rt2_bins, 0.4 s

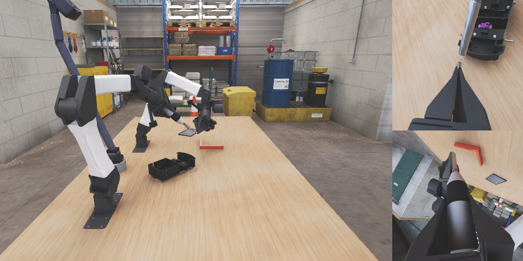R 263 15 254, 58 64 -50, -77 22 -60, 36. L 378 94 150, -9 -76 -64, -73 49 -48, 2. Camera 368 -1014 498, 0 96 -30, 100 -1 -1

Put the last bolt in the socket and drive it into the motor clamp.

0 128 128 128 128 128 128 167 128 127 130 126 128 130 255
